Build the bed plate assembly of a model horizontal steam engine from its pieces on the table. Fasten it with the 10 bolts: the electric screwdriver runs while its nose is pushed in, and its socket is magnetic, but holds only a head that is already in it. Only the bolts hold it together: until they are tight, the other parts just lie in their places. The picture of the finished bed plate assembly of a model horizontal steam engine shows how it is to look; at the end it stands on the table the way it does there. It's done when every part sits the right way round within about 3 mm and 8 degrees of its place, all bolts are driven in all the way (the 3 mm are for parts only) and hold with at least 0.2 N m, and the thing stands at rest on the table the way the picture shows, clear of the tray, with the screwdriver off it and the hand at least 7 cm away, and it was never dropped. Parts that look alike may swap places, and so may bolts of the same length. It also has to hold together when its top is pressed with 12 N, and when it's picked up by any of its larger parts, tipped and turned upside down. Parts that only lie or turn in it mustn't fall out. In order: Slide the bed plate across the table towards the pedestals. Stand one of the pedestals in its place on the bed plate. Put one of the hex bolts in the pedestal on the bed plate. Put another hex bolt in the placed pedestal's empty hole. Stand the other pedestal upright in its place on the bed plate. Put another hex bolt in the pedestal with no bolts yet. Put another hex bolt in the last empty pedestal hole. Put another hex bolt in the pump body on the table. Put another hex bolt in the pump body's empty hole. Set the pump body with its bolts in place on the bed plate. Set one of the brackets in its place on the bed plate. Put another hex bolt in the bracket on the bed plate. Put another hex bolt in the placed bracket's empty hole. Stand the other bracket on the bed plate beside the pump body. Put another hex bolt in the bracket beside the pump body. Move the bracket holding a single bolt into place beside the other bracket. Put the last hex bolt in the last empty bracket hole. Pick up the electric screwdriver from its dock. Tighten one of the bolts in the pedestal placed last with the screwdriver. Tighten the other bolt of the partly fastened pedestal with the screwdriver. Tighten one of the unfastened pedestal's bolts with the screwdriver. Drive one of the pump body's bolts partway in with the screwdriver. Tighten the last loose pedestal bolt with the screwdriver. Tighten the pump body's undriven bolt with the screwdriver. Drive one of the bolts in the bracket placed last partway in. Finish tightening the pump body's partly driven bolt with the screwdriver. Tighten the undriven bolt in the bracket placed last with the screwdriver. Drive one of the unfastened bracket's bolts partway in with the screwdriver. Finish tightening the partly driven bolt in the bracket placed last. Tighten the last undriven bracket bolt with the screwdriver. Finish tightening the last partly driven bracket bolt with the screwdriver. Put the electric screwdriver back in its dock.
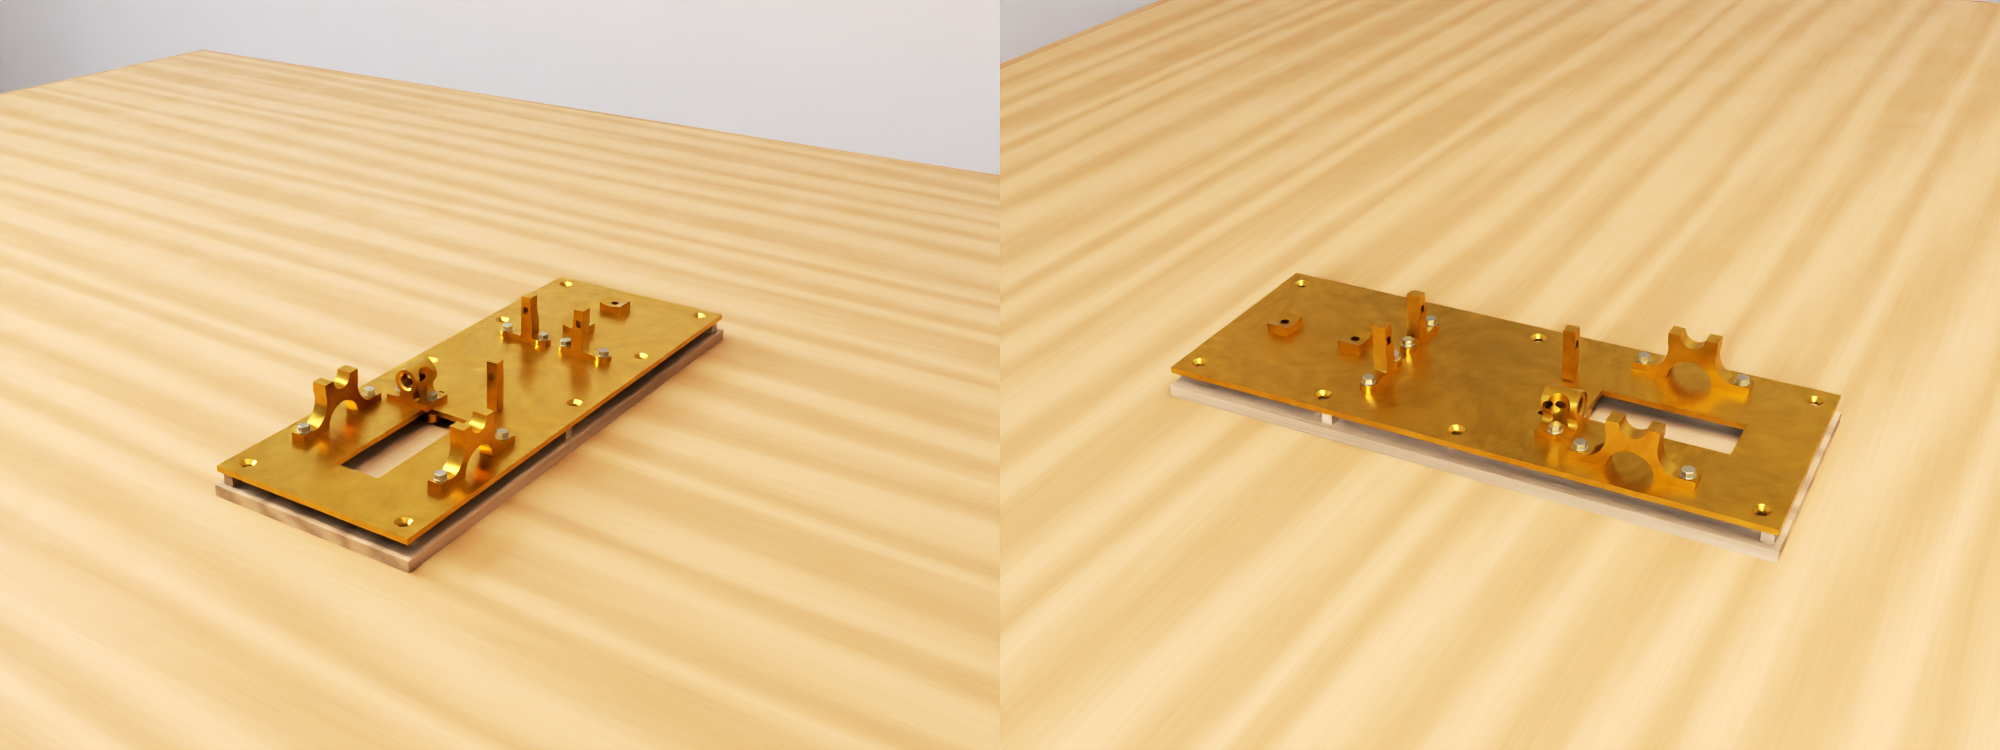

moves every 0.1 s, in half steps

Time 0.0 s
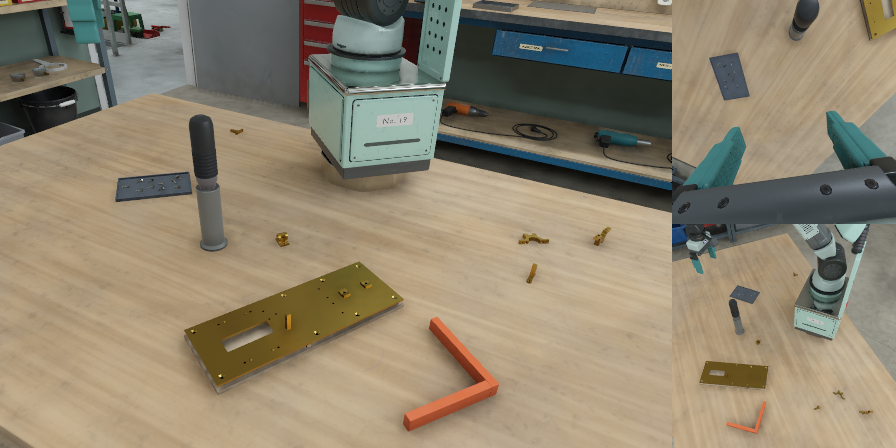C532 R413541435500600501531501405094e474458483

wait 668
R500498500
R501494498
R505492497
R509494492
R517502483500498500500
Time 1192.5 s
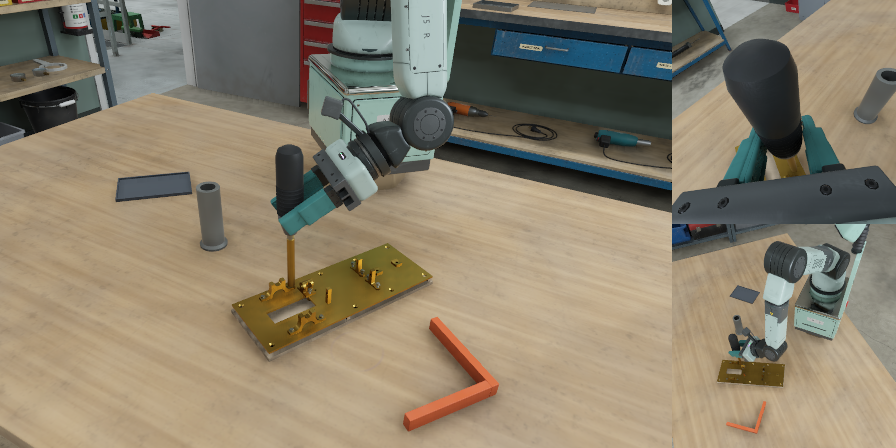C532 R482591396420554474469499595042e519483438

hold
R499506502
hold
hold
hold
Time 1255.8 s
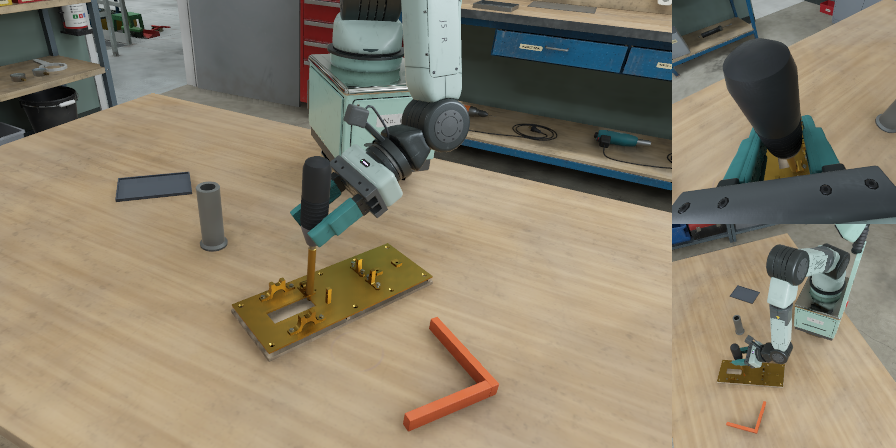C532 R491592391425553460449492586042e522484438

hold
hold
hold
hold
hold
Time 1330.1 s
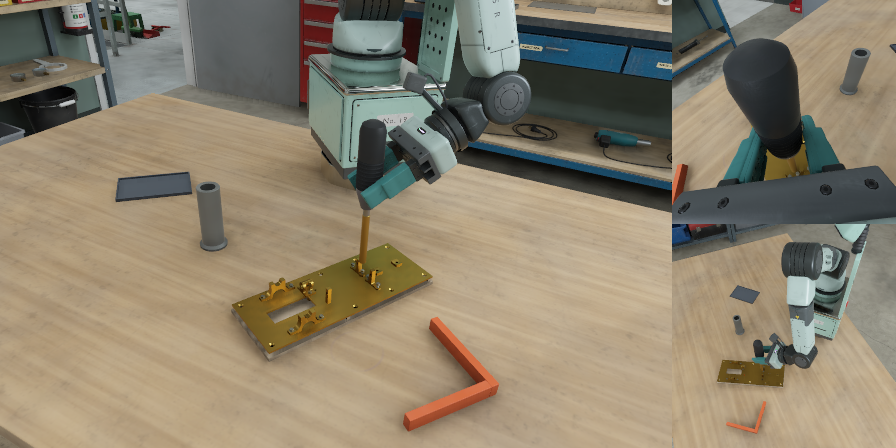C532 R509584404420553472466498594042e531479442

hold
R503500505
R502506504
R502510501
R500512500
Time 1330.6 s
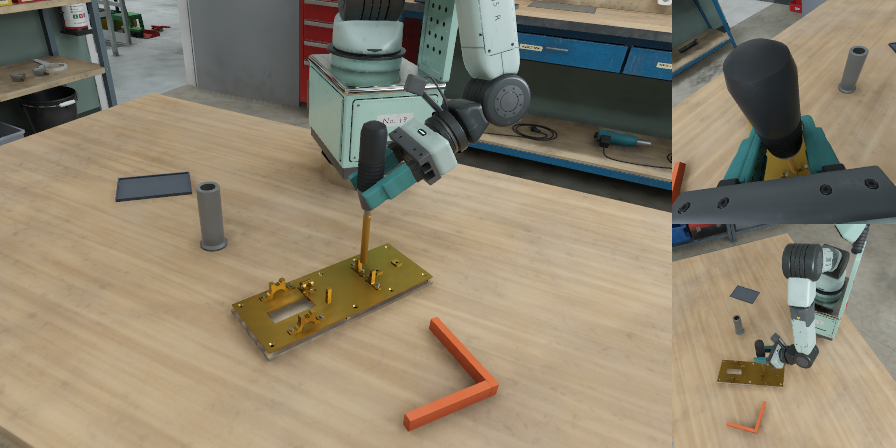C532 R510585406420553472466498594042e532479442

R500512500
R500510500
R500506500
R500506500
R502504501
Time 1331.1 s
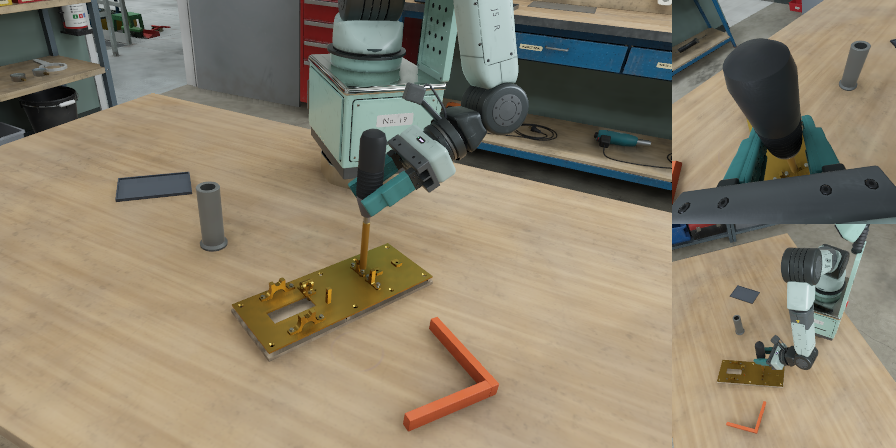C532 R510588406420553472466499594042e532482440

R500504503
hold
R500502500
R500502500
hold
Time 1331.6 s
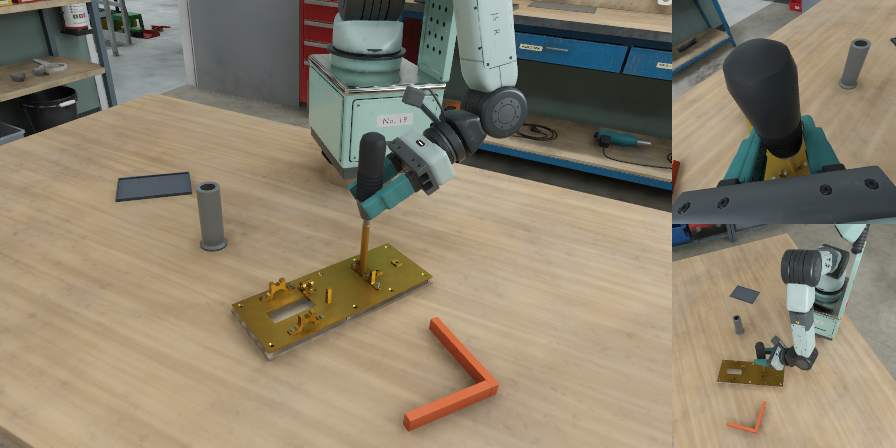C532 R510589406420553472466498594042e533483440

R498500499
hold
hold
R500498500
hold
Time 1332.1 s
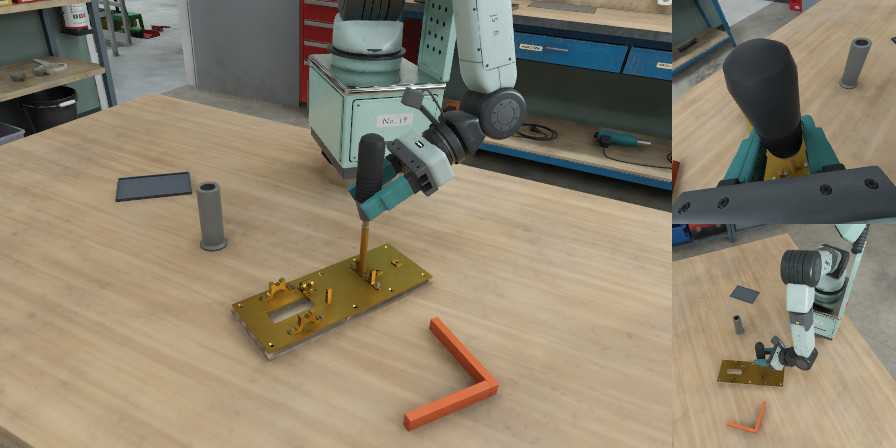C532 R510590406420553472466499594042e532483440

hold
hold
hold
hold
hold
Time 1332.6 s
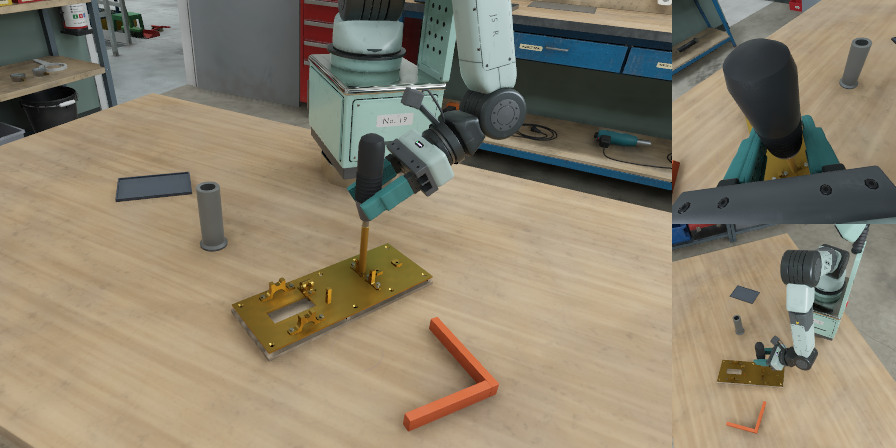C532 R510590406420553472466499594042e532483440

R500502500
R500506500
R500510500
hold
R499504502
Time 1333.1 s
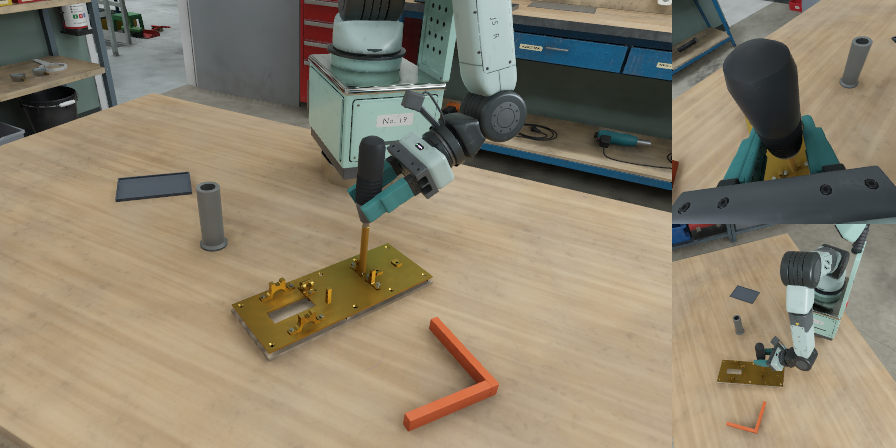C532 R510591405420553472466498594042e533484439

R499504502
R499506502
hold
hold
R499506502
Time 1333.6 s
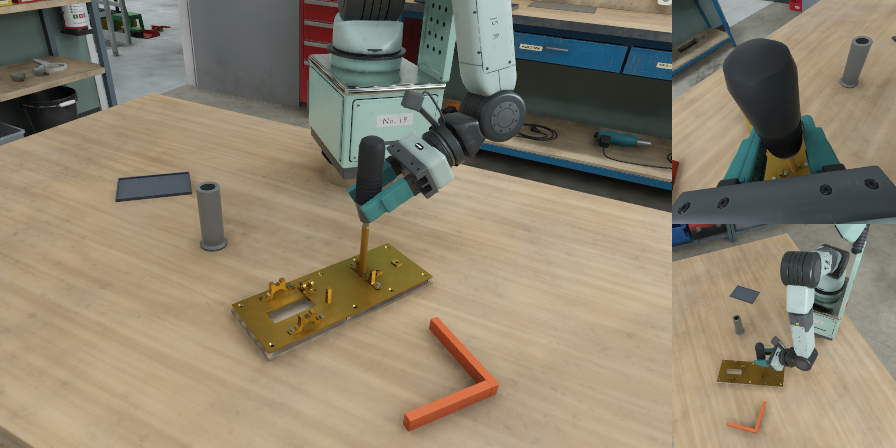C532 R510591406420553472466499594042e533484439

hold
hold
R500506500
hold
R499506502
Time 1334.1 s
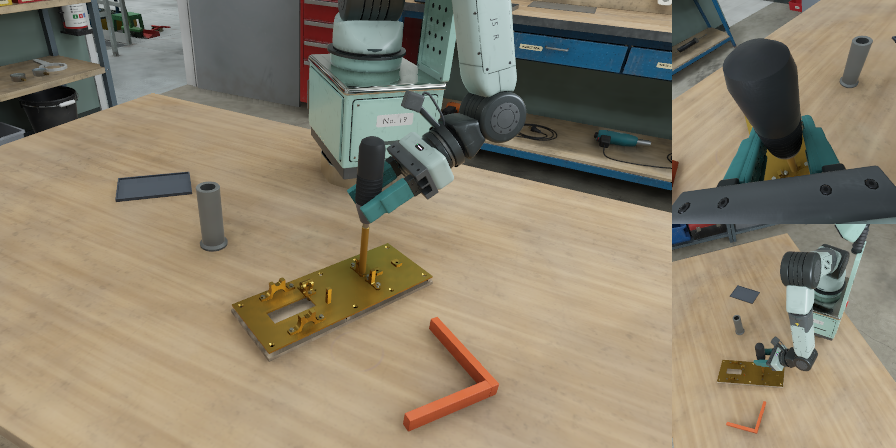C532 R510591406420553472466499594042e533484439

hold
R499508502
hold
hold
hold
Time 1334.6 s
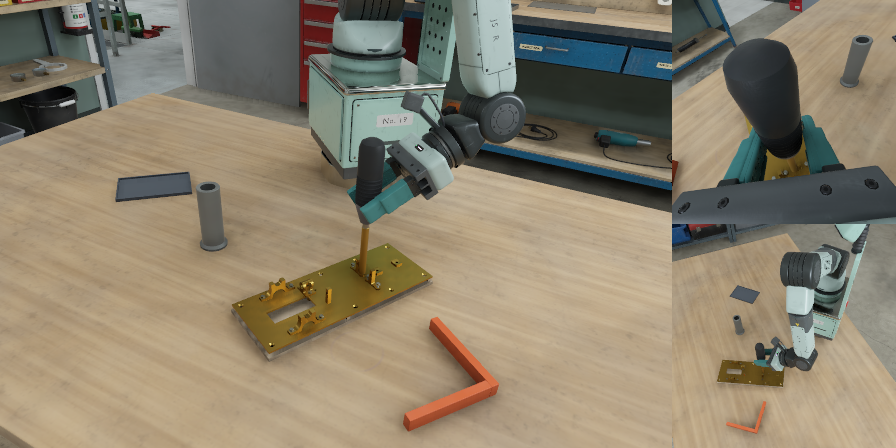C532 R510591406420553472466499594042e533484439

hold
hold
hold
hold
R499506502
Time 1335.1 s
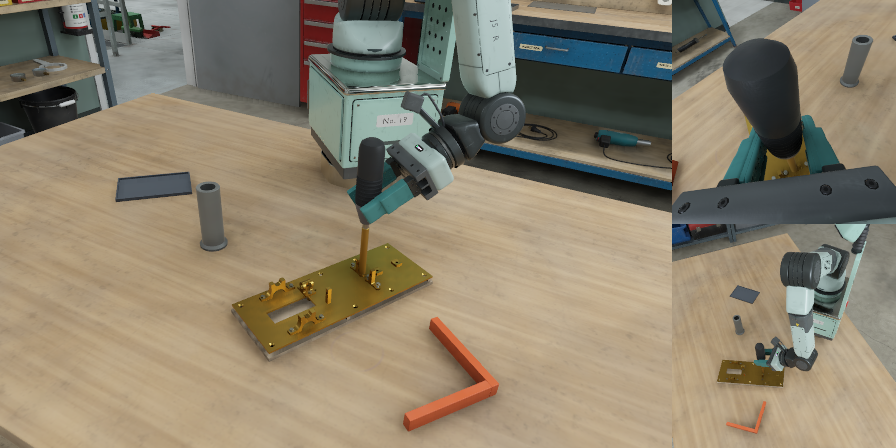C532 R510591406420553472466499594042e533484439

hold
R499508502
hold
hold
hold
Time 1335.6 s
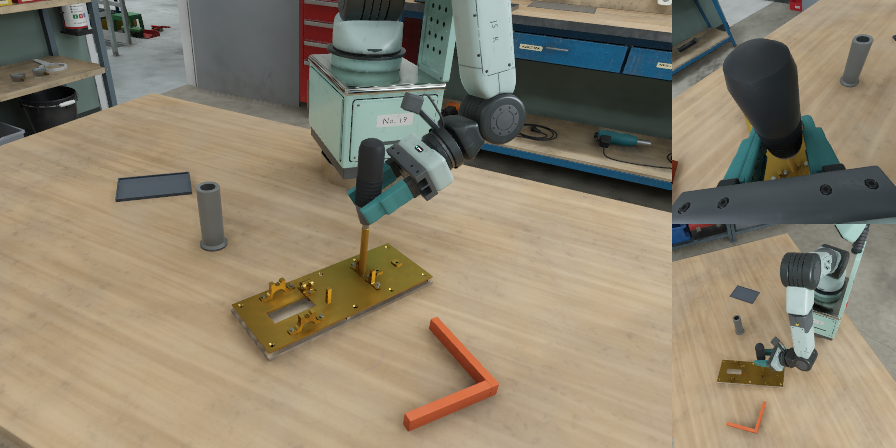C532 R510591406420553472466499594042e533484439

hold
hold
hold
R499508502
hold
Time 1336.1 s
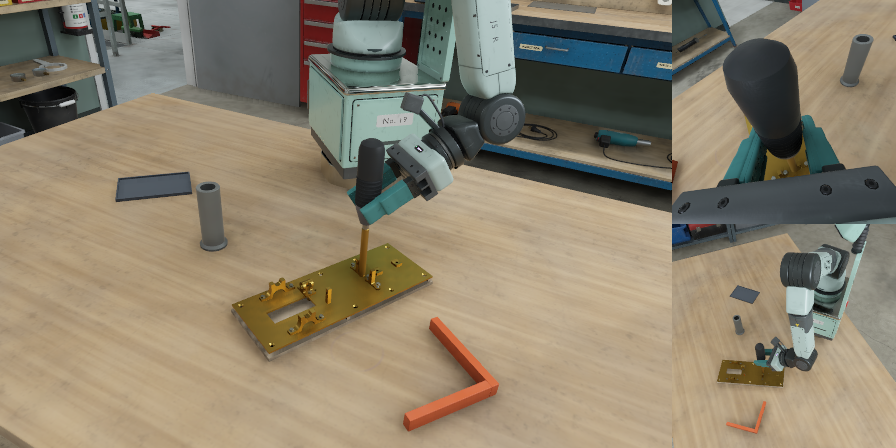C532 R510592406420553472466499594042e533484439

hold
hold
hold
hold
hold
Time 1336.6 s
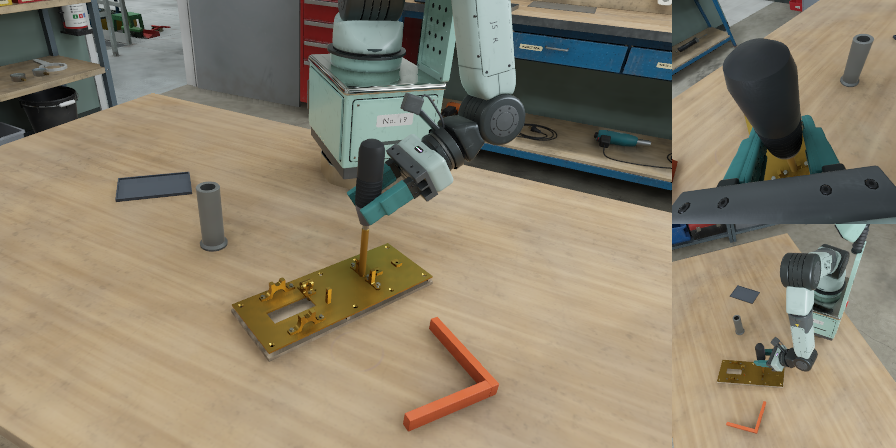C532 R510592406420553472466499594042e533484439

hold
R499508502
hold
hold
hold
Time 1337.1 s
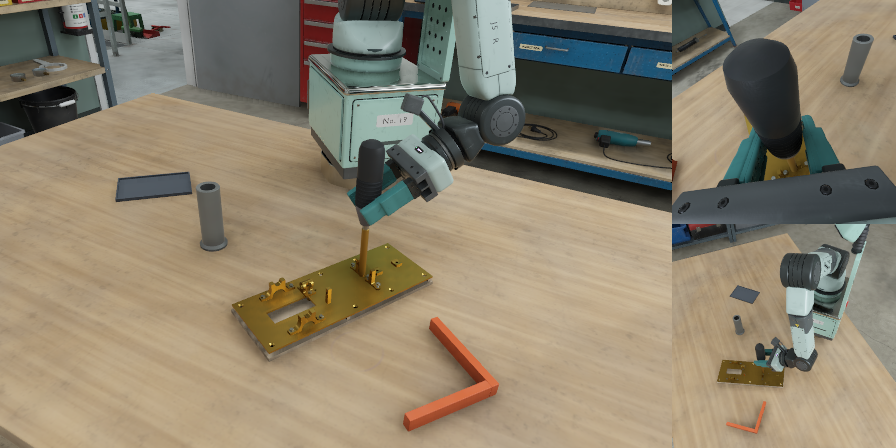C532 R510592406420553472466499594042e533485439

hold
Re525502505
hold
hold
R499506502
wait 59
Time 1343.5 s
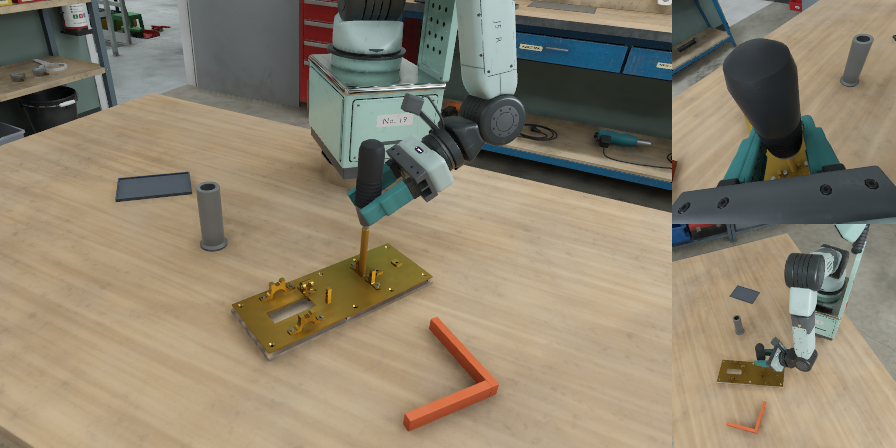C532 R510592406420553472466499594042e536484440

R500502503
R500494503
R499482502
R499470502
R501456498502502501500
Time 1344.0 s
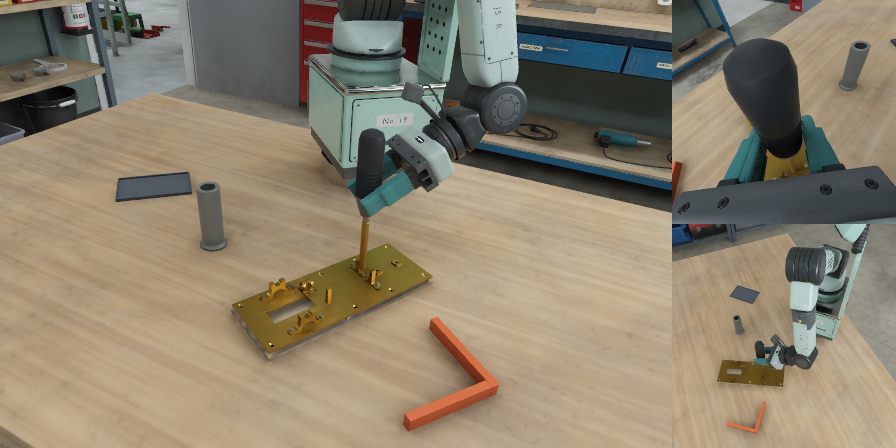C532 R510588406420553472466499594042e535481442

R504458495502504501500
R508466491500512500500
R511476483499522502500
R515486476499528502500
R517494470500532500500
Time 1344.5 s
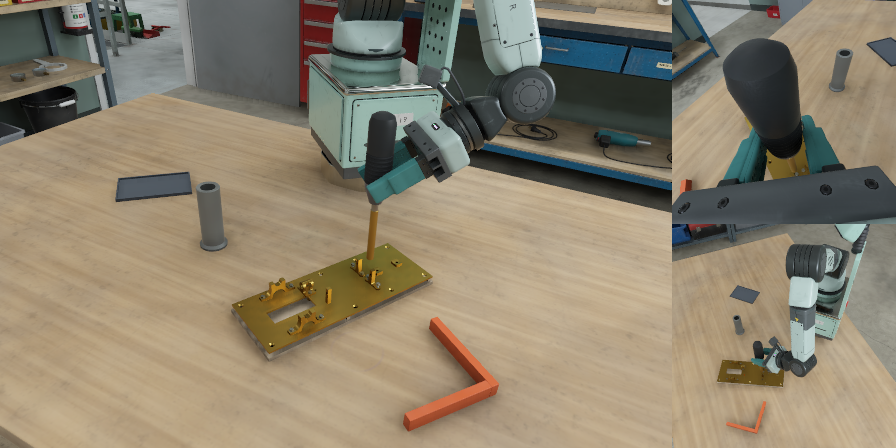C532 R512580401416553486483498599042e534479443

R516500474500528500500
R514504480500524500500
R509508486500516500500
R504510493
R500510497499502502500
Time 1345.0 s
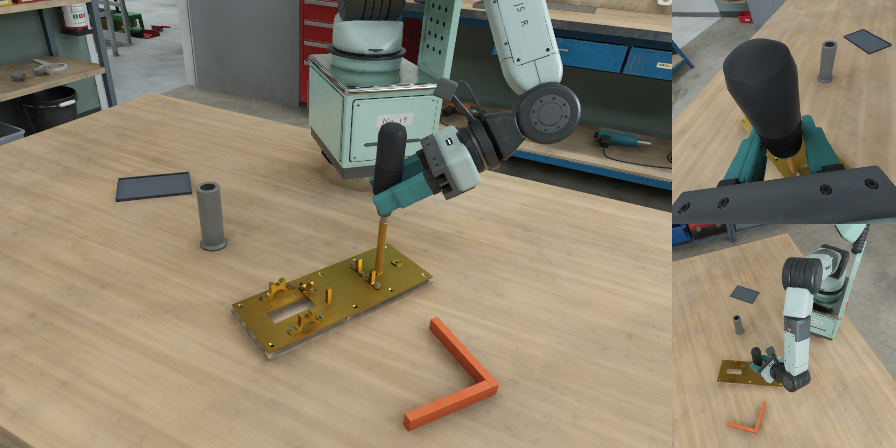C532 R515582398415553500499498600042e535487438

R501508498
R500508500
R500504500
R500502500
hold
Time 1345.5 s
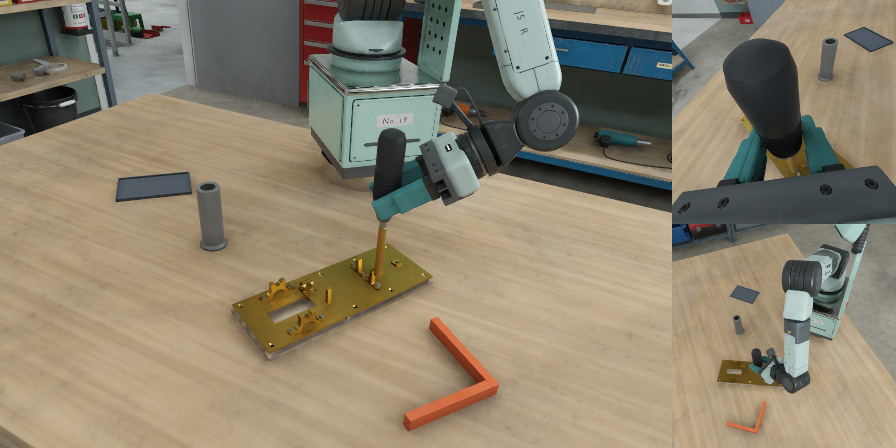C532 R515584397415553500499499600042e536488437

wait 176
R502498501
R502498504
R502498507
R505498507
R505500507
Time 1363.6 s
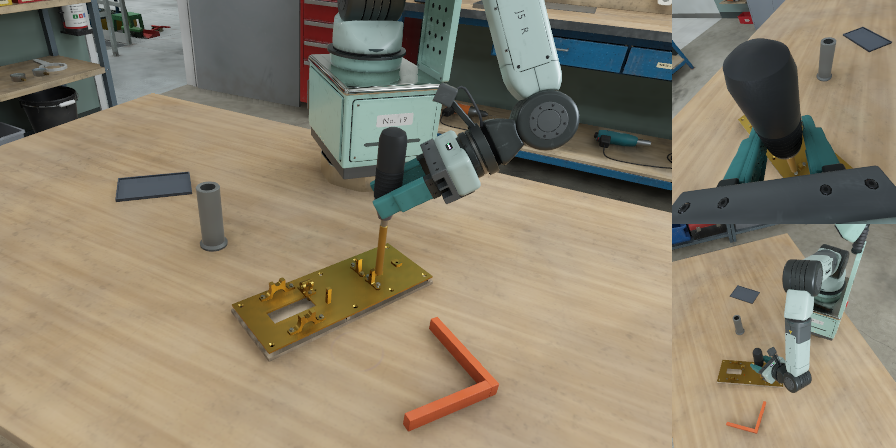C532 R515584399415553500499499600042e536488438

R503506505
R502510501
R500512500
R500512500
R500510500
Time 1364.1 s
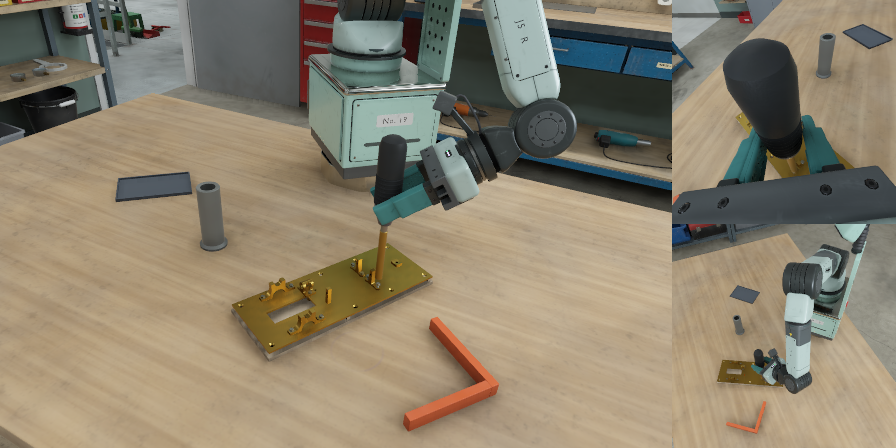C532 R516587399415553500499499600042e537490437

R501508498
R501506498
R500504500
R500502500
R500502500
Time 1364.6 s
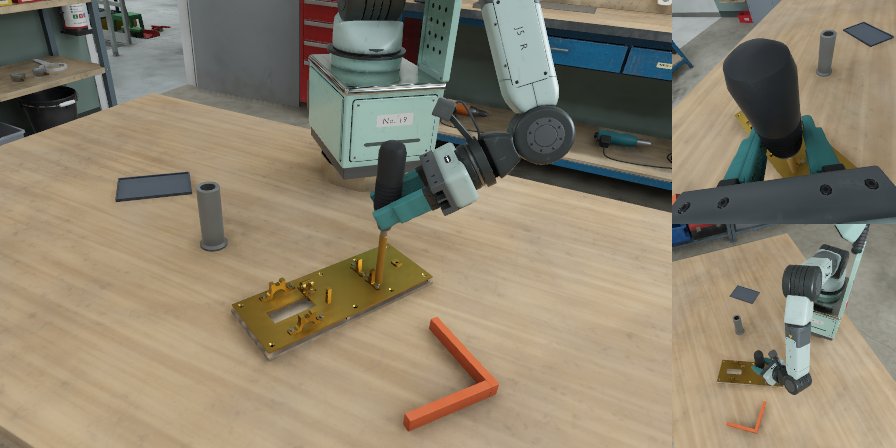C532 R516589399415553500499499600042e537491436

R500502500
R500502500
hold
R500500500
R499500502
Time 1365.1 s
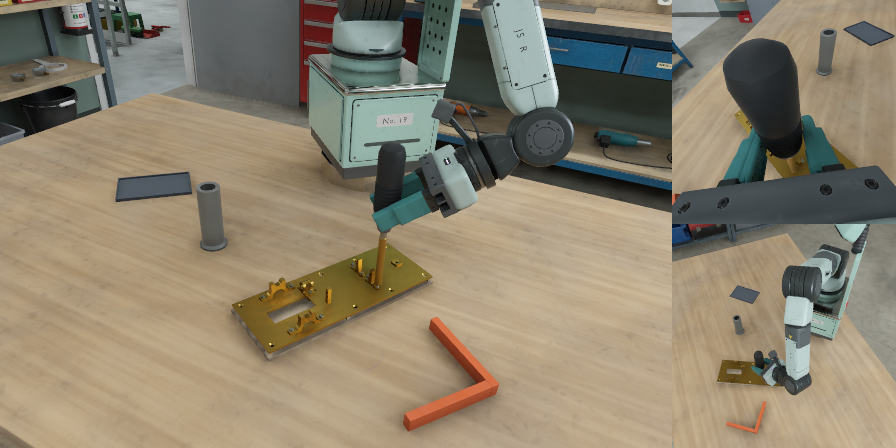C532 R516590399415553500499499600042e537492436

R497500503
hold
hold
R500498500
R501498498
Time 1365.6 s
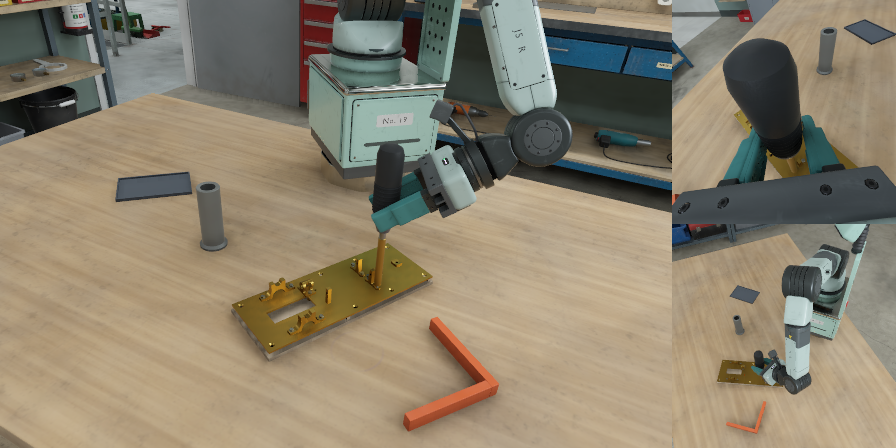C532 R515590399415553500499499600042e537491436

hold
hold
hold
hold
Re520496507
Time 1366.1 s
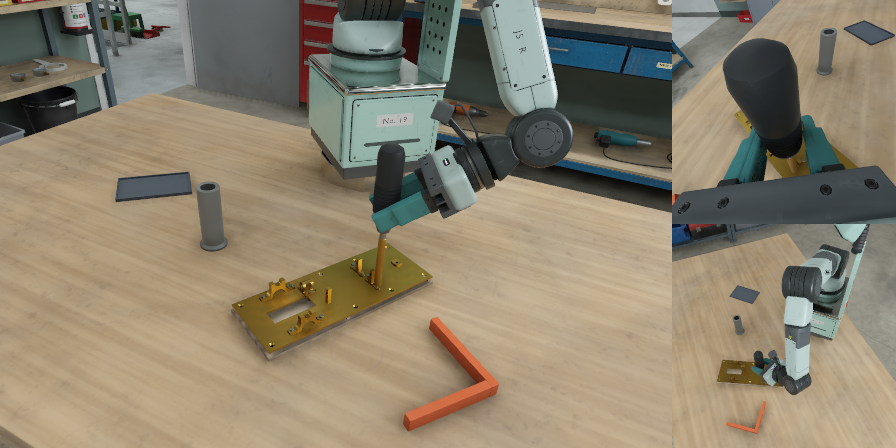C532 R515590399415553500499499600042e537492436

hold
R500498500502500501500
R500500500
hold
R500504500
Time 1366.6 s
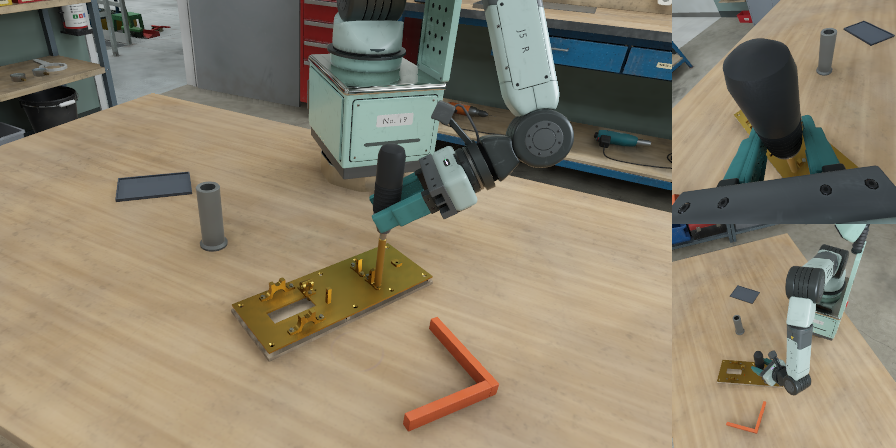C532 R515590399415553500499499600042e540492436

R499506502
R500506503
R500508503
hold
R499506502
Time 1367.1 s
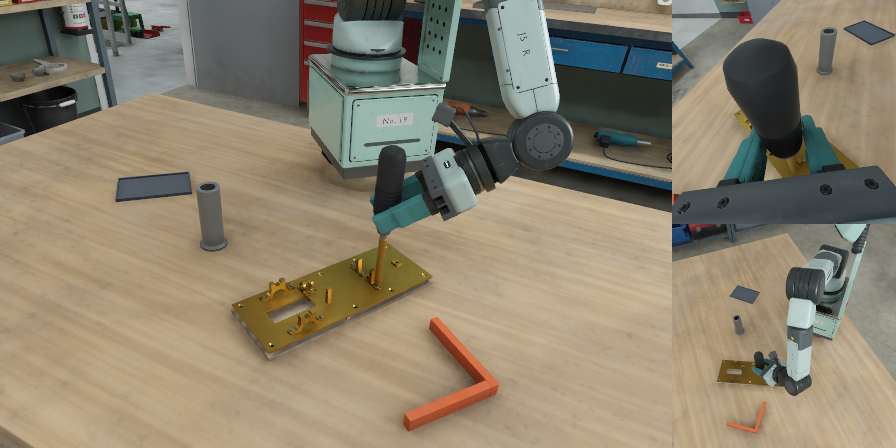C532 R516590399415552500499499600042e540492436

hold
hold
hold
hold
hold
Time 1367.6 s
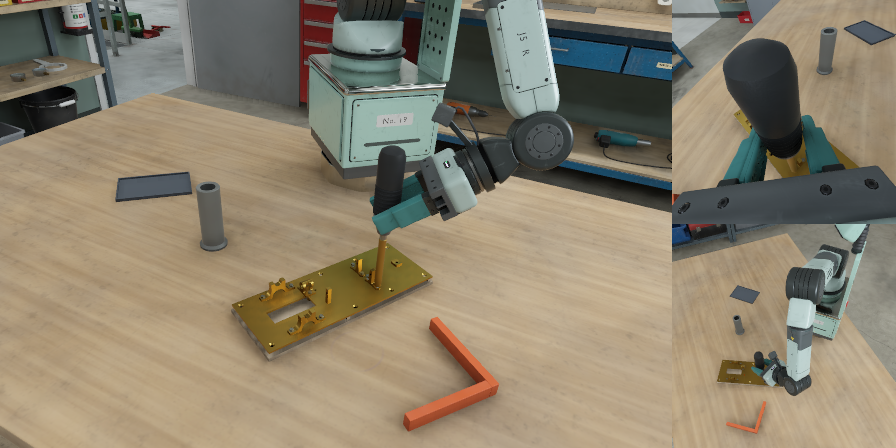C532 R516591399415552500499499600042e540492436

hold
hold
hold
hold
hold
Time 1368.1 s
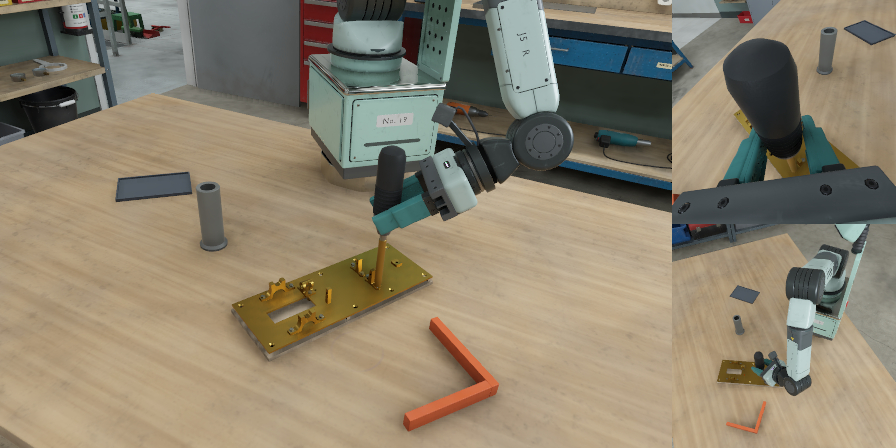C532 R516591399415552500499499600042e540492436

hold
R499500502
R499498502
hold
hold
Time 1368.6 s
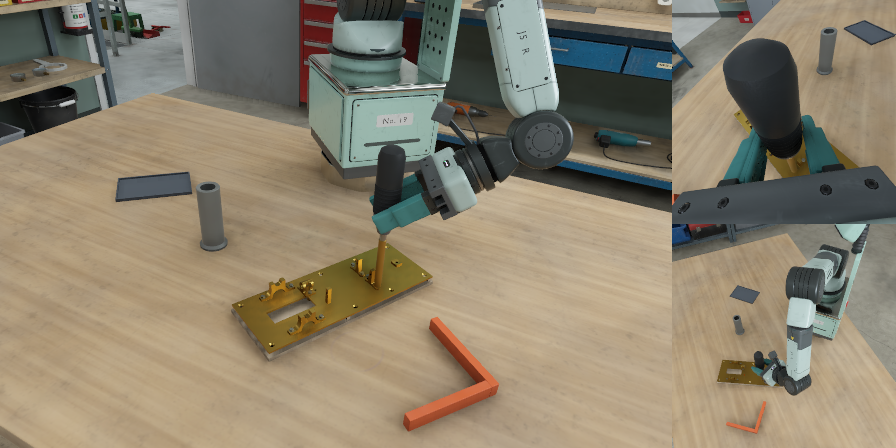C532 R515590399415552500499499600042e540492436

hold
Re509500502
hold
hold
hold
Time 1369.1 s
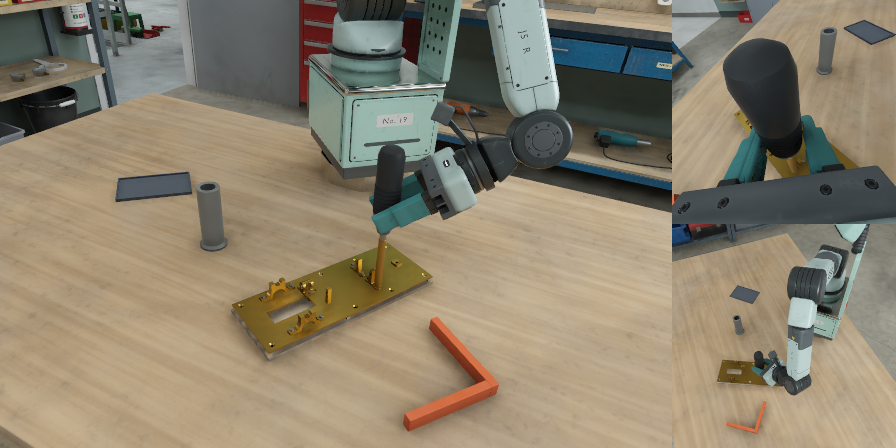C532 R515590399415553500499499600042e541492437

hold
hold
hold
hold
hold
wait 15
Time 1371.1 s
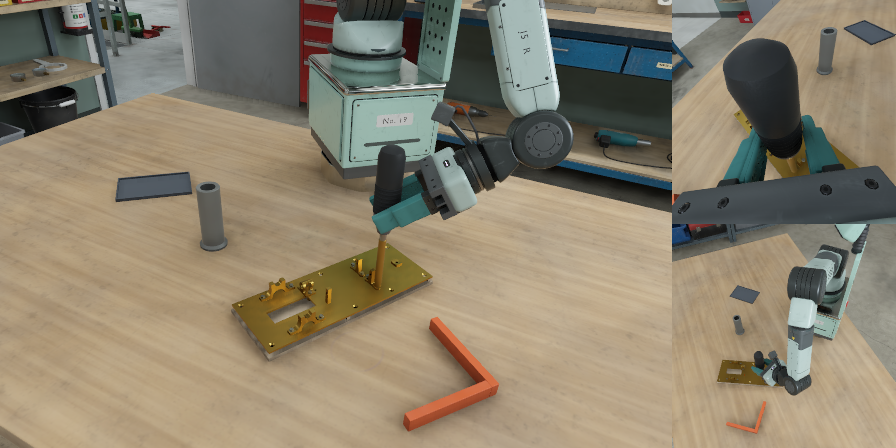C532 R515590399415552500499499600042e541492437

hold
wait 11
R499498502
R499490502
R499478502
R497464503
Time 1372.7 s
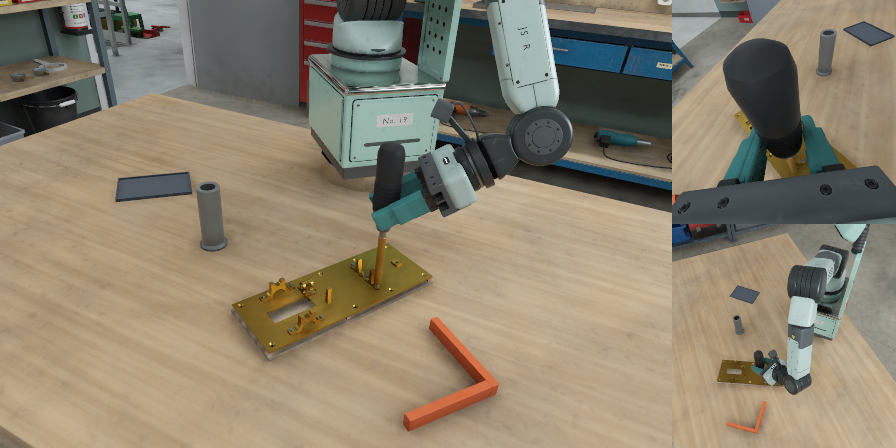C532 R515589399415552500499498600042e540490437

R494456508
R485452521
R477454533
R470464542
R470482542
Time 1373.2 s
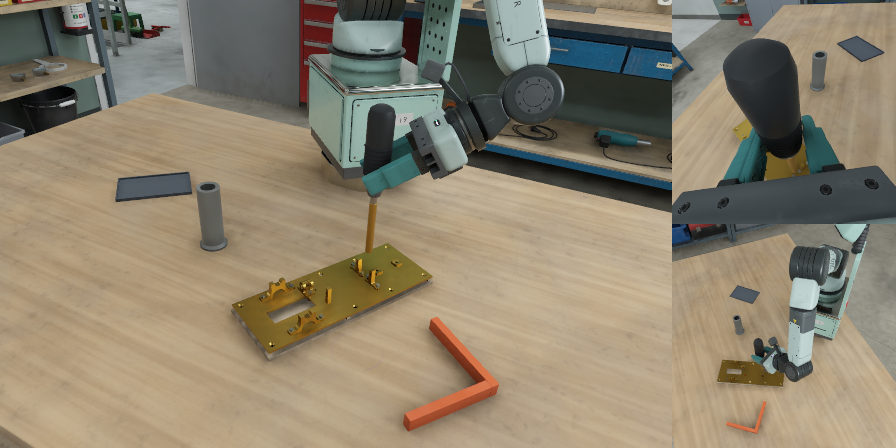C532 R511578406415553500499498600042e537479444

R475504536
R482522524
R491532514
R498534506
R500528500
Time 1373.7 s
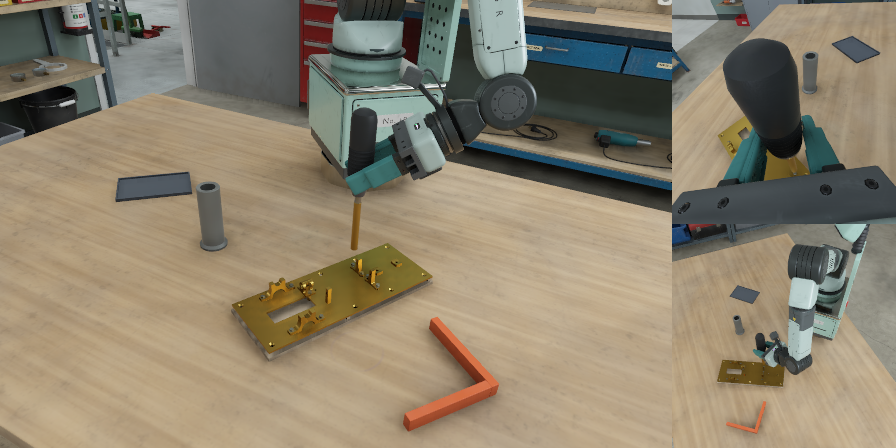C532 R506582412415552500499498600042e536480443

R500524500
R500518500
R500512500
R500506500
hold
